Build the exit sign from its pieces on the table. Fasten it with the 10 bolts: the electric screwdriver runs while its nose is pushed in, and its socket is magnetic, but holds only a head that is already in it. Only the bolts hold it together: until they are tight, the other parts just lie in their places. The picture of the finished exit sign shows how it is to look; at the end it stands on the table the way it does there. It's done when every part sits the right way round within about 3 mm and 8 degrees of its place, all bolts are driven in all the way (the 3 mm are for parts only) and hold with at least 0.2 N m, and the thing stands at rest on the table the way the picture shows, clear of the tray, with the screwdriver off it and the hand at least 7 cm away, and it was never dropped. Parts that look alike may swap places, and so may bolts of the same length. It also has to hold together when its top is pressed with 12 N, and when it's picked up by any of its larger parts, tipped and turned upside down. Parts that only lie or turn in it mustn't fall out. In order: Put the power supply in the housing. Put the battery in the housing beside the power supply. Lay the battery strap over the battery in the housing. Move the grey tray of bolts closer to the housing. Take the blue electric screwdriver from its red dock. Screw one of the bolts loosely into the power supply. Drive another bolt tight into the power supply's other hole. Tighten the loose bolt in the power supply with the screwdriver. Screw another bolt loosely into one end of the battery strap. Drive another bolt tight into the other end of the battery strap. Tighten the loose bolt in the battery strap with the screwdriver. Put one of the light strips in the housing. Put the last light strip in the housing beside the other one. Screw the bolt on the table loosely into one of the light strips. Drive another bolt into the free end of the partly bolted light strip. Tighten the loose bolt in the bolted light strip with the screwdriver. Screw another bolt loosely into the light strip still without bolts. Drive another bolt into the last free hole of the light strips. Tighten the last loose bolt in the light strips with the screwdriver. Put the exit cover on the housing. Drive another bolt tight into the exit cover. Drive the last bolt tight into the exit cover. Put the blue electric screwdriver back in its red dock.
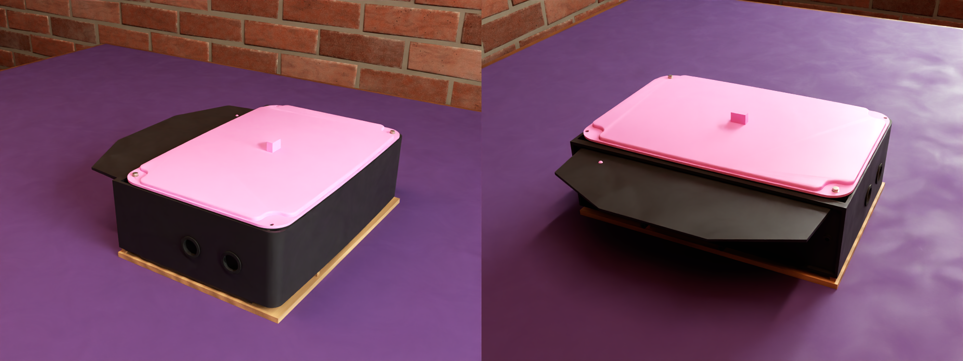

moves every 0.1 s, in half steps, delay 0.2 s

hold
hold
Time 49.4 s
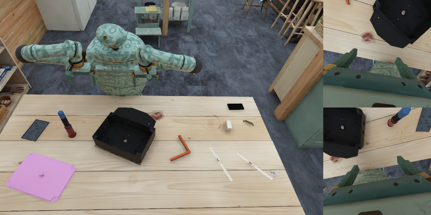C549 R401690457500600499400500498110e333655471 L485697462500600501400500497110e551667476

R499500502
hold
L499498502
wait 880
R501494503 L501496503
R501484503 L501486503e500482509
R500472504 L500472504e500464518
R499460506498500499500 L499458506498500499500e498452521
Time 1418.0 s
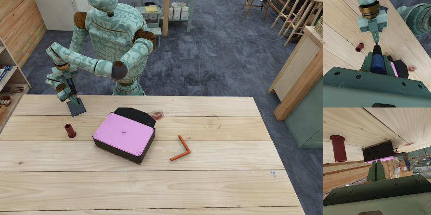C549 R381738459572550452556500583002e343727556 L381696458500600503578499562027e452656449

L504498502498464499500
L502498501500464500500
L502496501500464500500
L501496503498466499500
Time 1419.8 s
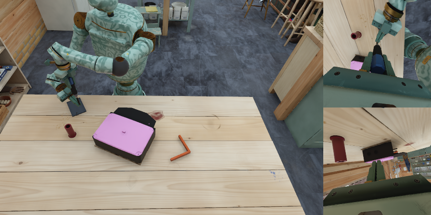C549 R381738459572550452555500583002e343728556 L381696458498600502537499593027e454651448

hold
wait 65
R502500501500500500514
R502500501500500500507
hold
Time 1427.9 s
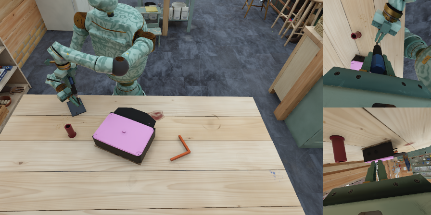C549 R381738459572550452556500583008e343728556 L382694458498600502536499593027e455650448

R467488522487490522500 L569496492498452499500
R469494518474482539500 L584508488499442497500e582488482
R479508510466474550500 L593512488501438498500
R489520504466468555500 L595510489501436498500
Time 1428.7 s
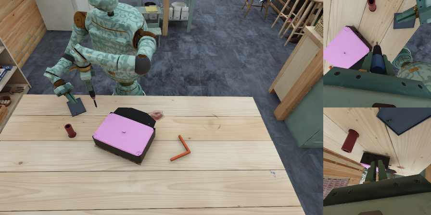C549 R373741464552571453509551586008e338725559 L416696452499600500457500590027e489643444

R490520502479456556500 L564506492499454497500
R489522504482452556500 L543502494498468499500
R489520504484450555500 L521500499
R491520505489450555500 L506498501500496500500
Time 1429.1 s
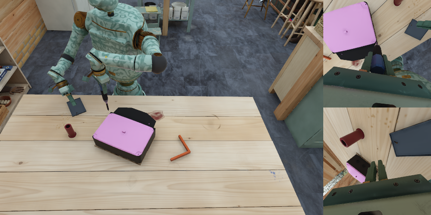C549 R371745465537581455464557573008e336723556 L430698450499600499430500571027e503642446

R489520504494448553500 L500498500
R489518504497448552500e498490477
R491518505499446551500
R491526505503446548500
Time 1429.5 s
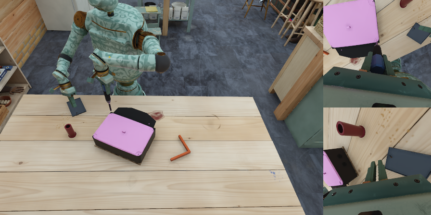C549 R368750466518590460419537546008e335720552 L431699449499600499427500568027e504642447

R490542502504452542500
R492550503505464531500
R498542504503482517500
R501528503500494504500
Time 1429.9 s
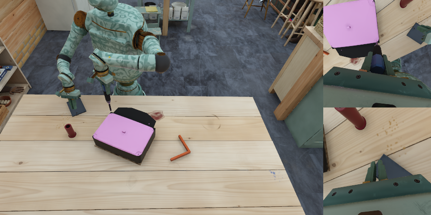C549 R366759466499594466400502508008e335719548 L431699449499600499427500568027e504642447

R502512501
R501502503500500500500
hold
R500500500
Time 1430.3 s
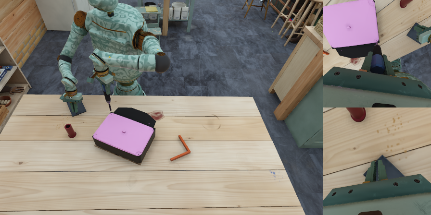C549 R366763466498594467400500505008e336720549 L431699449499600499427500568027e504642447

R500500500
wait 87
L500500500
L501508498
L502516496
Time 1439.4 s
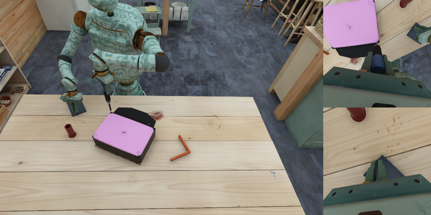C549 R366763466498594467400500505008e336720549 L431699449499600499427500568027e504642447

L501518498
L500516500
L500510500
L502506501
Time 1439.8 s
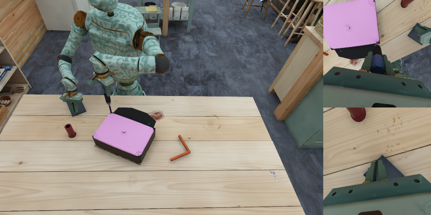C549 R366763466498594467400500505008e336720549 L431703449499600499427500568027e504645446

hold
L502500501
hold
hold
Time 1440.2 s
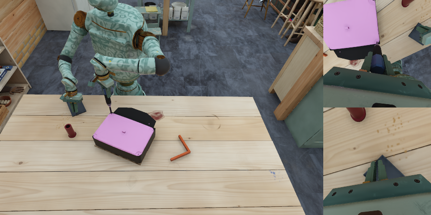C549 R366763466498594467400500505008e336720549 L432704448499600499427500568027e504646446

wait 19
L500496500
L501494498
L501492498
L500494500
L499500502
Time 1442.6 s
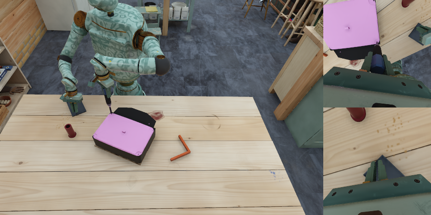C549 R366763466498594467400500505008e336720549 L432703448499600499427500568027e504645446

L499502502
L500502500
hold
hold
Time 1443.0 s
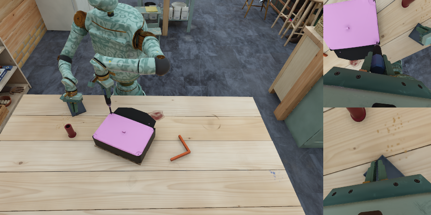C549 R366763466498594467400500505008e336720549 L431704448499600499427500568027e504646446

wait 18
L501496503
L501494503
L501494503
hold
hold
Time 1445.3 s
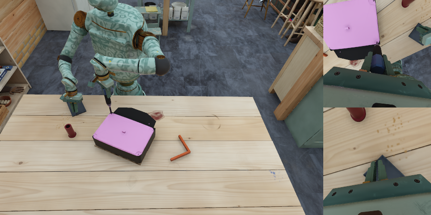C549 R366763466498594467400500505008e336720549 L431704448499600499427500568027e504645446

L500502500
hold
L501500503
hold
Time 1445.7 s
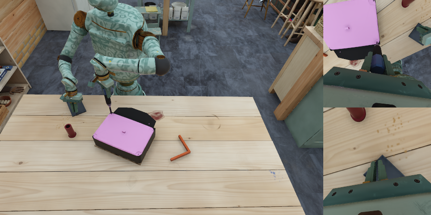C549 R366763466498594467400500505008e336720549 L431704448499600499427500568027e504646446

hold
hold
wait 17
L499502502
L499506502
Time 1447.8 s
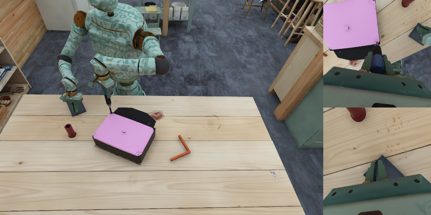C549 R366763466498594467400500505008e336720549 L432704448499600499427500568027e504646446

L502504501
L502500501
L500498500
L498498499501500498500
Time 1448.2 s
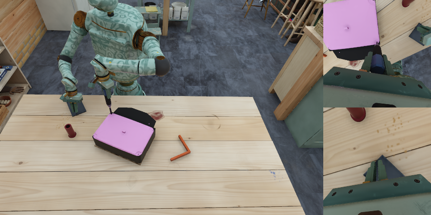C549 R366763466498594467400500505008e336720549 L432706448499600499427500568027e504646446

L499498497
hold
hold
hold
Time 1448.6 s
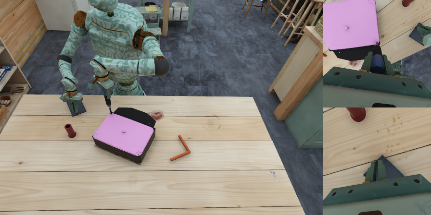C549 R366763466498594467400500505008e336720549 L431706448500600500427500568027e503646446

hold
hold
hold
hold
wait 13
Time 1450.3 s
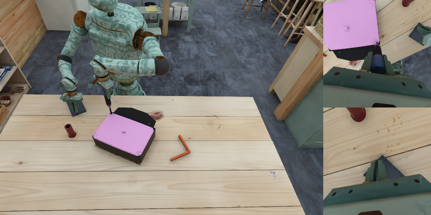C549 R366763466498594467400500505008e336720549 L431706448500600500427500568027e503646446

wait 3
L502498501
L503502504
L502506505
L503508504
L502510501
L502508501
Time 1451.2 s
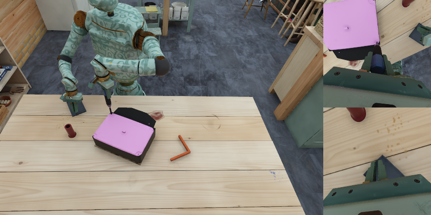C549 R366763466498594467400500505008e336720549 L431706448499600499427500568027e504647446

hold
hold
hold
L502508501
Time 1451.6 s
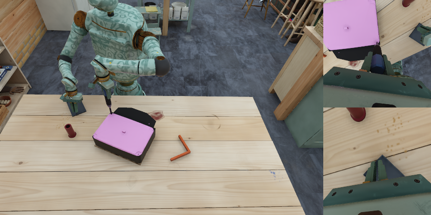C549 R366763466498594467400500505008e336720549 L431706448499600499427500568027e504647446

hold
hold
hold
hold
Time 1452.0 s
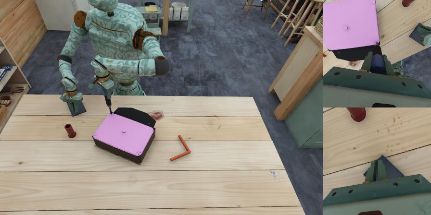C549 R366763466498594467400500505008e336720549 L431707448499600499427500568027e504647446

hold
L502508501
hold
hold
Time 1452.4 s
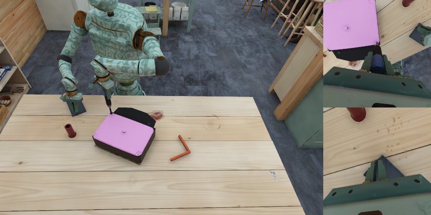C549 R366763466498594467400500505008e336720549 L431707448499600499427500568027e504647446

hold
hold
hold
hold
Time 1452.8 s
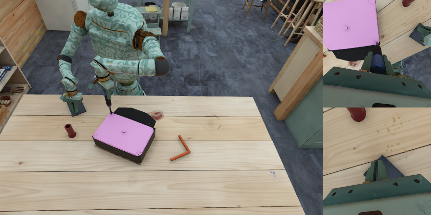C549 R366763466498594467400500505008e336720549 L431707448499600499427500568027e504647446

hold
hold
hold
hold
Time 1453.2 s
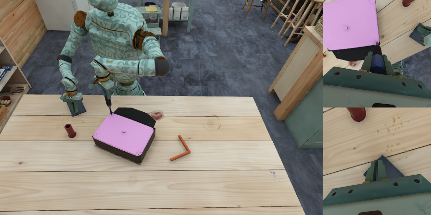C549 R366763466498594467400500505008e336720549 L431707448499600499427500568027e504647446

L502508501
hold
hold
hold
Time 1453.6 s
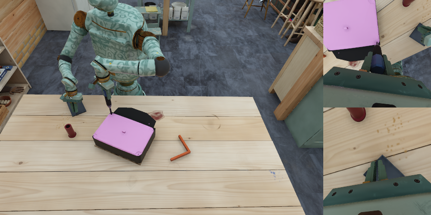C549 R366763466498594467400500505008e336720549 L431707448499600499427500568027e504647446

hold
hold
hold
hold
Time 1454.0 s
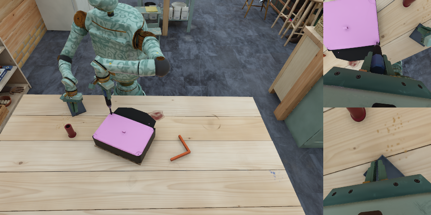C549 R366763466498594467400500505008e336720549 L431707448499600499427500568027e504647446

L502504501
L502500501
L502496501
L502494501
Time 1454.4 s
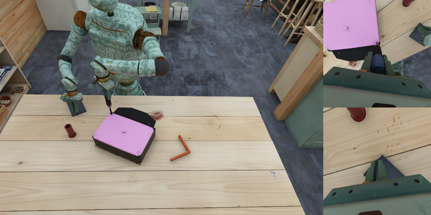C549 R366763466498594467400500505008e336720549 L431707448499600499427500568027e504647446

L502494501
L502492501
hold
hold
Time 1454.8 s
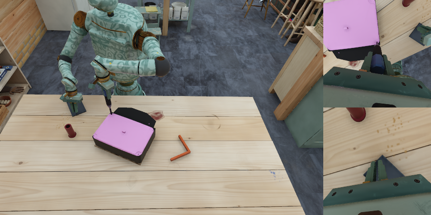C549 R366763466498594467400500506008e336720549 L431707448499600500427500568027e504647446

hold
hold
hold
hold
hold
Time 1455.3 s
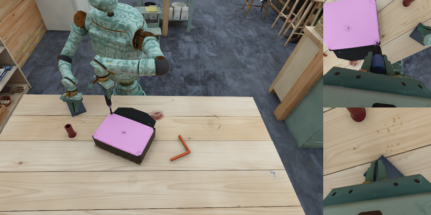C549 R366763466498594467400500505008e336720549 L432706448500600499427500568027e504646446

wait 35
R500500500
R500508500
R500516500
R500518500
R500516500
R500512500
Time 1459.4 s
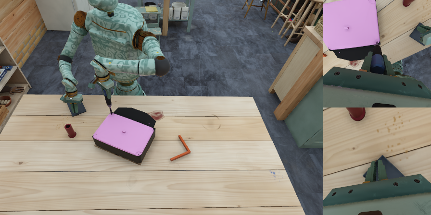C549 R366766466498594467400500505008e337721549 L432706448500600499427500568027e504646446

R500508500
hold
hold
R501498503500502500503
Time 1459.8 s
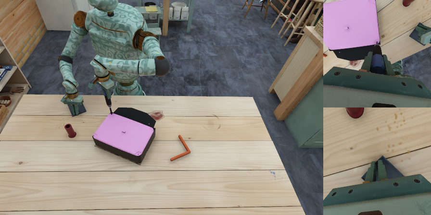C549 R366768466498594467400500505008e337721549 L432706448500600499427500568027e504646446

R501500503500502500503
R500500500500500500497
hold
hold
